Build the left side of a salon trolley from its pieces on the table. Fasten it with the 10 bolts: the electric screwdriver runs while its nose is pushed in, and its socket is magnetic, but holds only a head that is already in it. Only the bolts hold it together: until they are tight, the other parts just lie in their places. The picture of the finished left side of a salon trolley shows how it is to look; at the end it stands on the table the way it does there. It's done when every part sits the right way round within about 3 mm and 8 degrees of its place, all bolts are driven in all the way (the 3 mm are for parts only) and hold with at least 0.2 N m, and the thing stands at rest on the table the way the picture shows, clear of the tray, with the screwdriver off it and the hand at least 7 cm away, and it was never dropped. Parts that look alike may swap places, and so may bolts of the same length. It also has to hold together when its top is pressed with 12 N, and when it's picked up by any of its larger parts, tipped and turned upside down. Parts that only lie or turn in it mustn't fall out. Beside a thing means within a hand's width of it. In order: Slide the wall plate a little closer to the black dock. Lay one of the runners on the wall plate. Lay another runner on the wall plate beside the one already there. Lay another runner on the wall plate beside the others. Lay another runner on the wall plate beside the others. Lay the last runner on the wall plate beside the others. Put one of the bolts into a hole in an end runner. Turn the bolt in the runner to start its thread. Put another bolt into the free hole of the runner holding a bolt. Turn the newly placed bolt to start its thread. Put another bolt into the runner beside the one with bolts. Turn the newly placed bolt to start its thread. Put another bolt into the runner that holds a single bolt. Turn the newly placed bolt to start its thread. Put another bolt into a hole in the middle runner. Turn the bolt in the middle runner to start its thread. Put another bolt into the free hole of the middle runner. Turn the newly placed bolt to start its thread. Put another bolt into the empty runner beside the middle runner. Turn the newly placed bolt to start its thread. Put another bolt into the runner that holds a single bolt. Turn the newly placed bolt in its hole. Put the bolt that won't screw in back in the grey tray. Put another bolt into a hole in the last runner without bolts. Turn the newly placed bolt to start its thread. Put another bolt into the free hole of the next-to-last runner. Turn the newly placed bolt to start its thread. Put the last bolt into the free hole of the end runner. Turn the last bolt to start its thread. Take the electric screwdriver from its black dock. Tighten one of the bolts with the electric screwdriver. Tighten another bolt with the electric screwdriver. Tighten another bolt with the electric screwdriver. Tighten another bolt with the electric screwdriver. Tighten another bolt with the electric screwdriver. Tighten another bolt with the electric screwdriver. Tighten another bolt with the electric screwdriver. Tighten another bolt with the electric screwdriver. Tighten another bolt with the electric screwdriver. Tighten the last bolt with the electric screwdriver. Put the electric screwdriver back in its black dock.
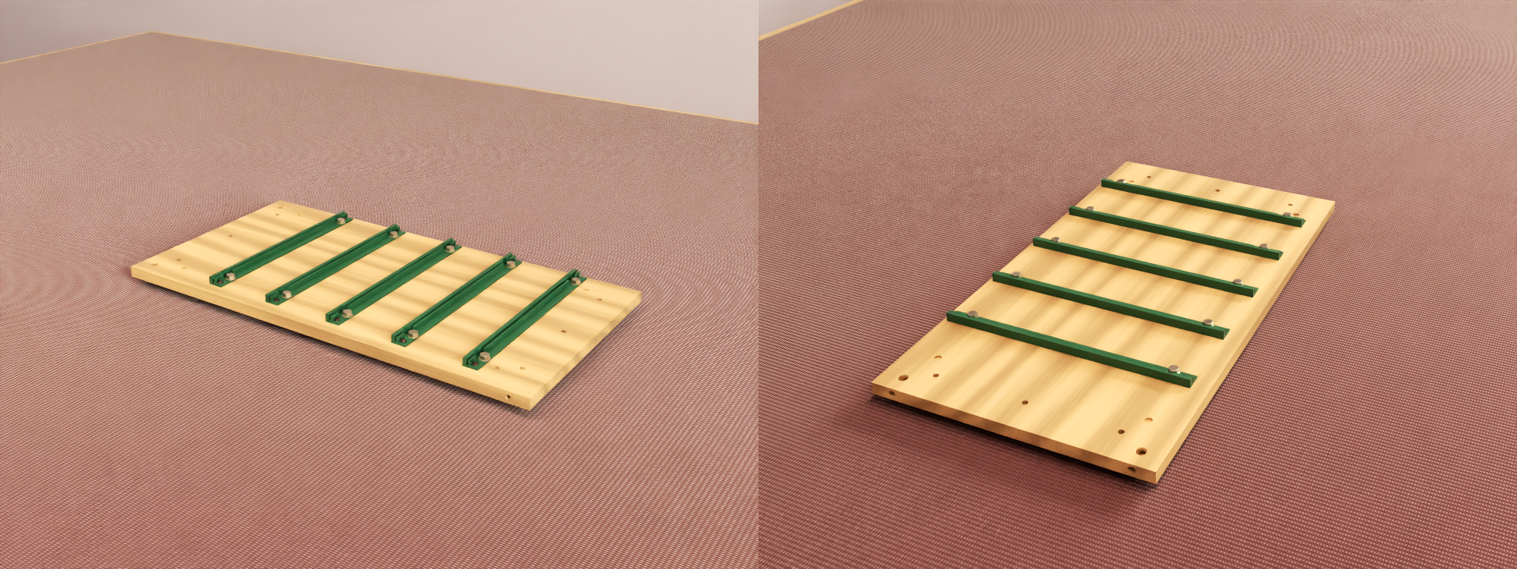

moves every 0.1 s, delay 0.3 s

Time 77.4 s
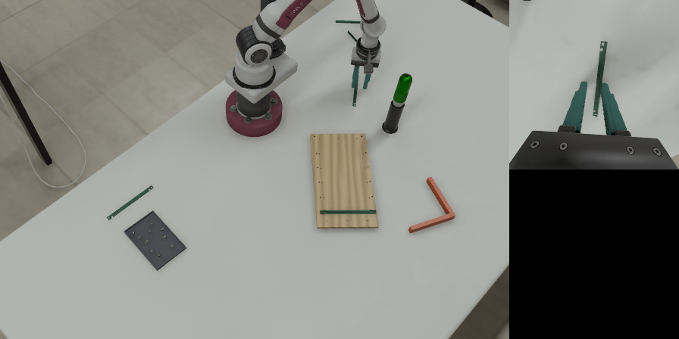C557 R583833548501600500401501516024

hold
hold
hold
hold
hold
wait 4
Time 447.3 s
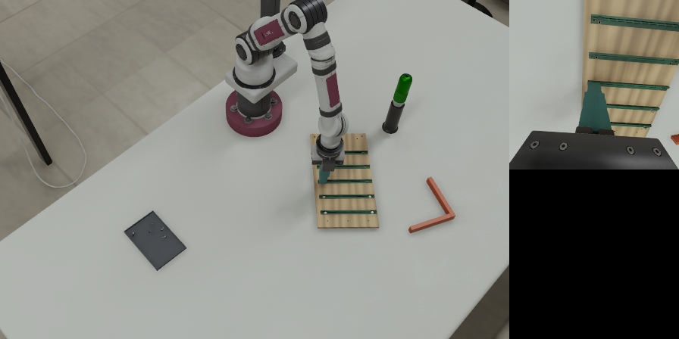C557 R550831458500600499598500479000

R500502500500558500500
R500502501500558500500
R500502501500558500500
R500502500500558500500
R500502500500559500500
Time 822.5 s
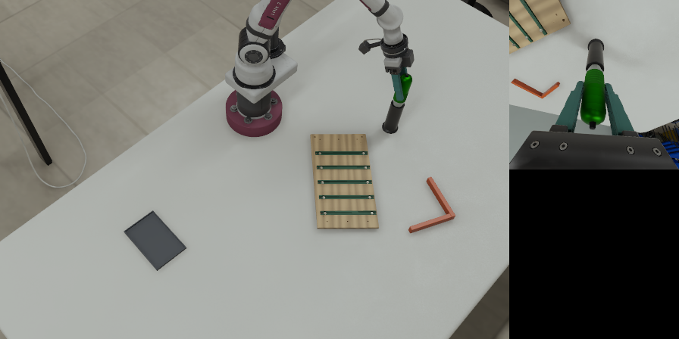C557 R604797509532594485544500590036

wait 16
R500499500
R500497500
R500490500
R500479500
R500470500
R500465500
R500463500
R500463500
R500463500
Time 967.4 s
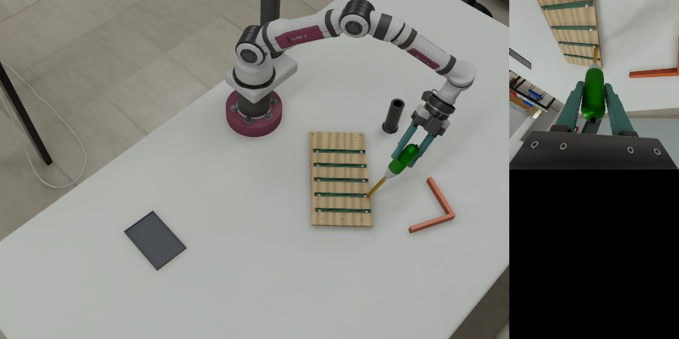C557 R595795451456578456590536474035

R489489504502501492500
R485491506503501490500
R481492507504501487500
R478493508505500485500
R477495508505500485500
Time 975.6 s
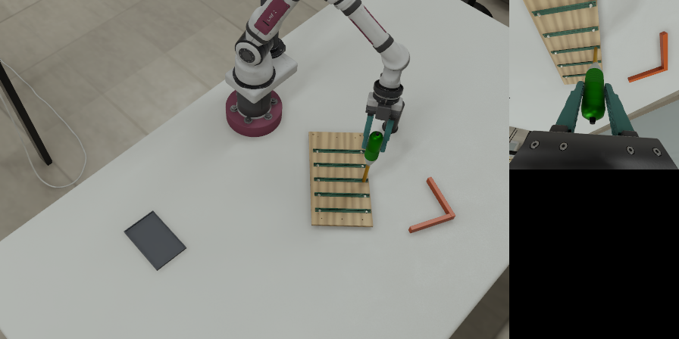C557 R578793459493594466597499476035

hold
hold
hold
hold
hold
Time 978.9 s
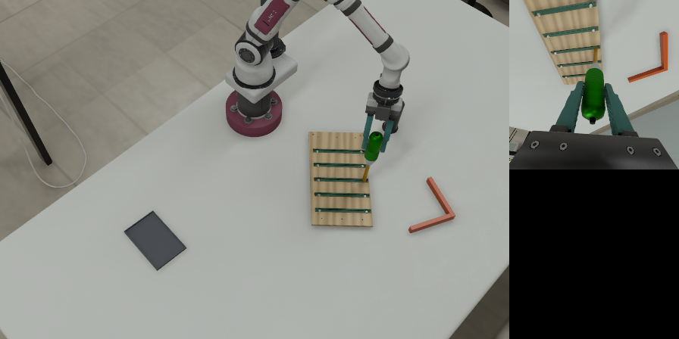C557 R578793459493594466597499476035

R513500501500500508500
R516501501500500508500
R517501499499499509500
R517502499499499509500
R516503499499499509500
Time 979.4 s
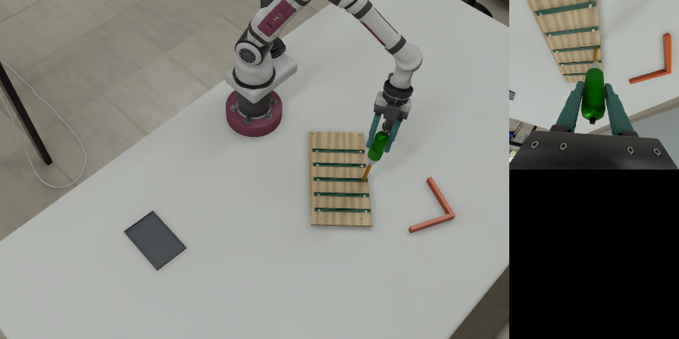C557 R581793460483593466597509476035

R516503500499499509500
R516504499499499509500
R515504499499500508500
R513505499499500508500
R509505499499499505500
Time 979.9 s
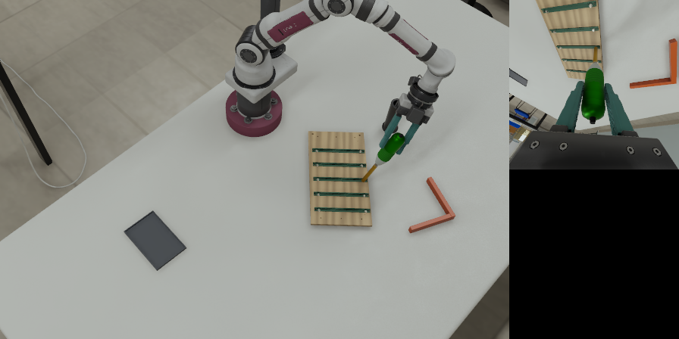C557 R589794460465587467593528476035

R505502499499499502500
R502500499499499500500
R501499499
R502497499
R503495499
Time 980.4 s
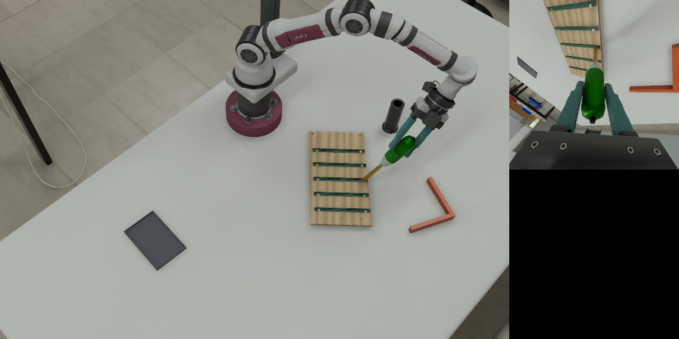C557 R594796459453581466588541476035

R502494500
R500494501
R499492501500500499500
R497490502500500498500
R493490505500500495500
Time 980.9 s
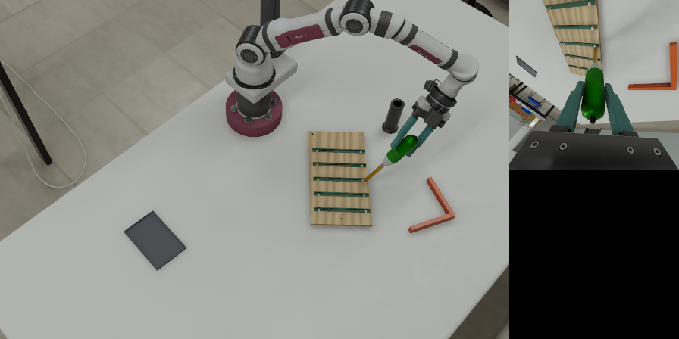C557 R595794459454582466589540476035

R489491507499501492500
R485492509500501490500
R483493510500500488500
R481494512501500487500
R480496512501501487500
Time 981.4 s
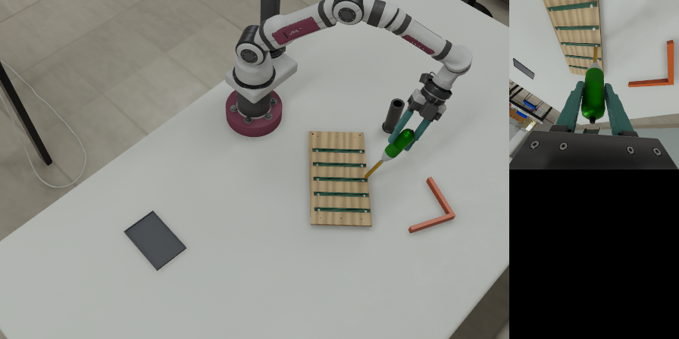C557 R593791461460585465591533476035

R481496511501501488500
R483497510501500489500
R486499508501500491500
R489501507500500494500
R493501504500500497500
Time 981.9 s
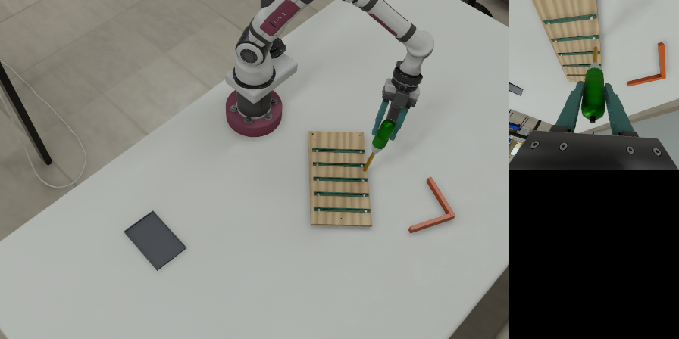C557 R583789467482592465597510476035

R496500502500500498500
hold
hold
hold
hold
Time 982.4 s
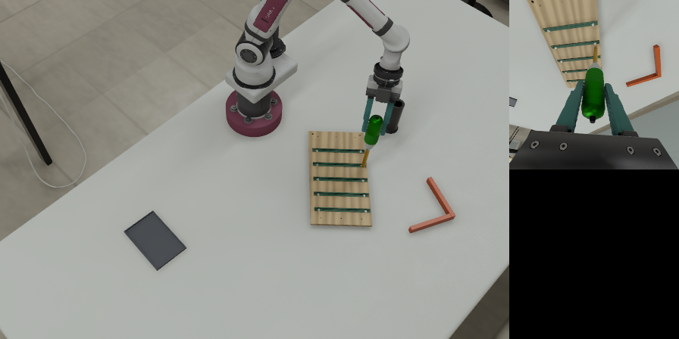C557 R578789470493594466597499476035

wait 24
R500499501
R499500504
R499501506
R500502505
R500503504
R500503502
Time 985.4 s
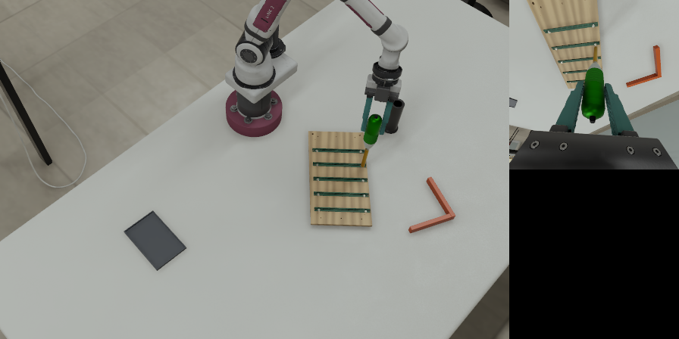C557 R578789471492594466597499476035

R500502501
R500502500
R500502500
R500503500
hold
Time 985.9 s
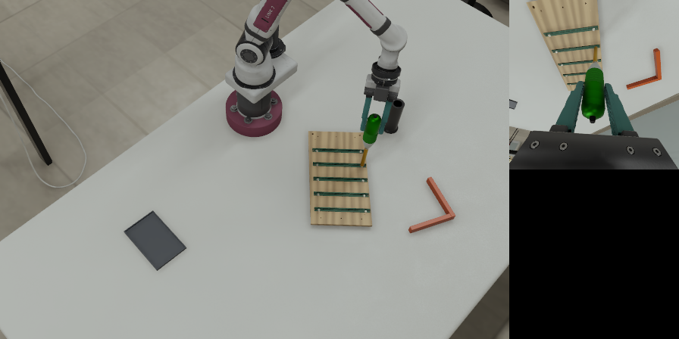C557 R578791472492594466597499476035

R500503500
R500503500
hold
hold
hold
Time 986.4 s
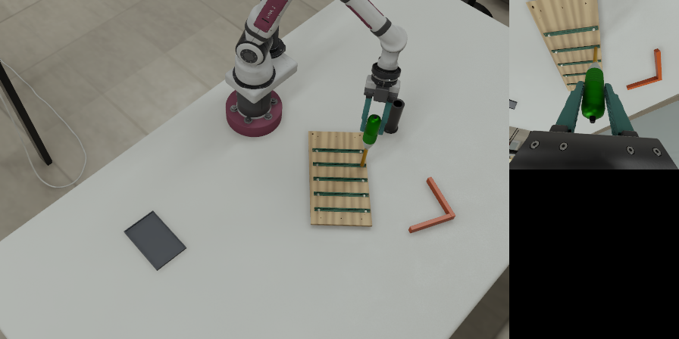C557 R578792472492594466597499476035

hold
hold
hold
hold
hold
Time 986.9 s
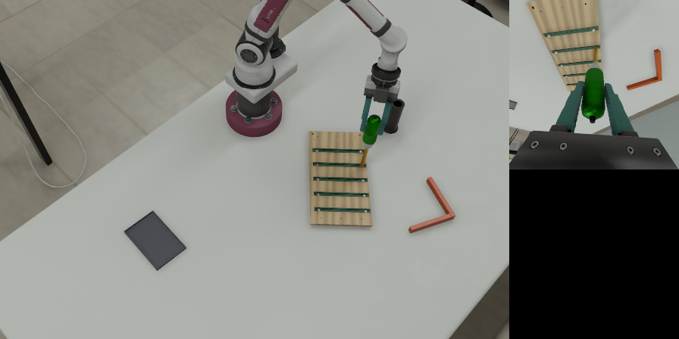C557 R578792472492594466597499476035

hold
hold
hold
hold
hold
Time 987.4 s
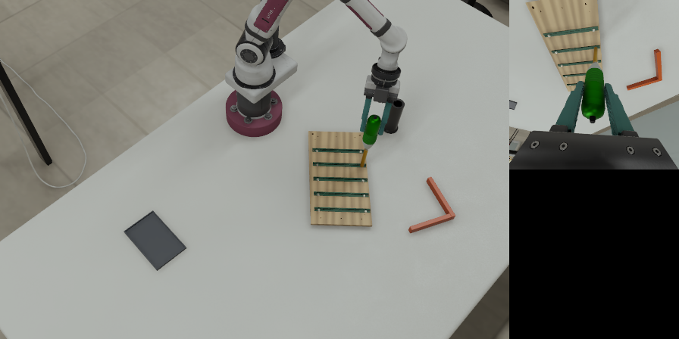C557 R578792472492594466597499476035

hold
hold
hold
hold
hold
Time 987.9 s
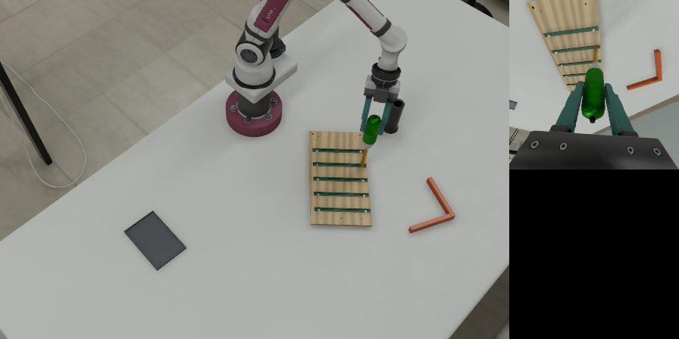C557 R578792472492594466597499476035

hold
hold
hold
hold
R499502500
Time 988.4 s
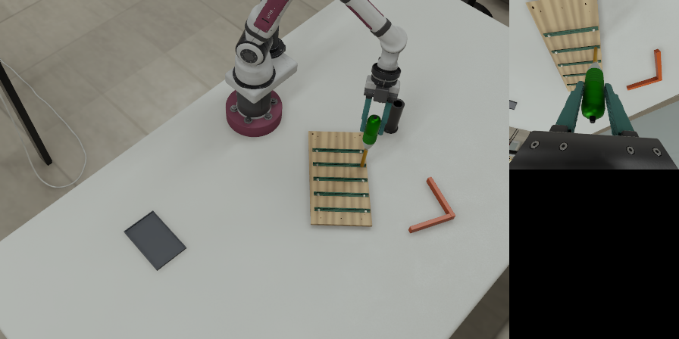C557 R578792472492594466597499476035

hold
hold
R500502500
hold
R500503500
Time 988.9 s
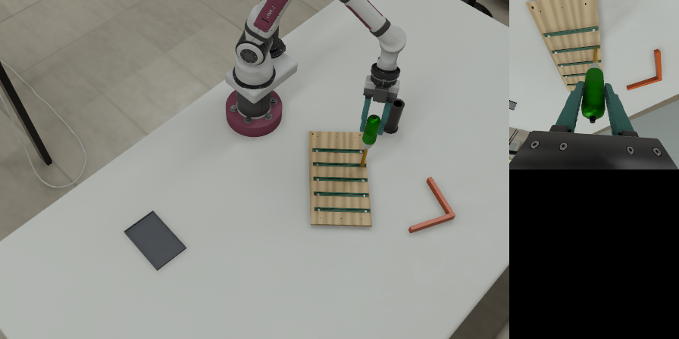C557 R578792472493594466597499476035

hold
hold
hold
hold
hold
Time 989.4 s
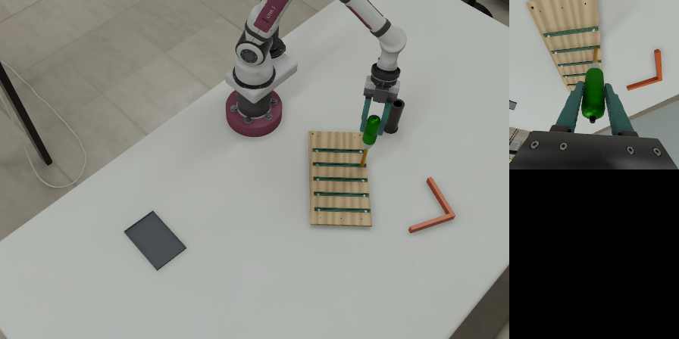C557 R578792472493594466597499476035

hold
hold
R500503499
hold
hold
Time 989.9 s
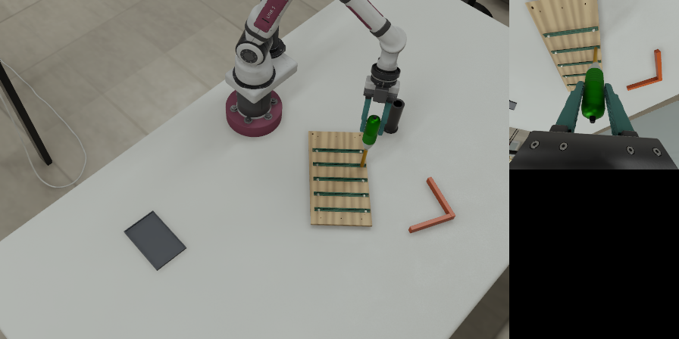C557 R578792472493594466597499476035

hold
hold
hold
hold
hold
